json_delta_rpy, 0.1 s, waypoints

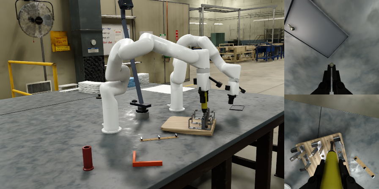R 522 8 210, 4 2 -100, 18 -98 -1, 33. L 397 573 74, -6 -12 -99, 85 -53 1, 3. Camera 1361 -1286 538, -71 68 -19, 69 72 -4

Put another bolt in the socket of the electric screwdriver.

{"right": {"position": {"x": 0.0, "y": 0.1, "z": -6.7}, "rotation": {"roll": 0.4, "pitch": -0.2, "yaw": 0.1}, "grip": 0.00}, "left": {"position": {"x": 12.2, "y": -55.5, "z": 6.6}, "rotation": {"roll": 4.9, "pitch": -2.8, "yaw": -26.0}, "grip": 0.00}}
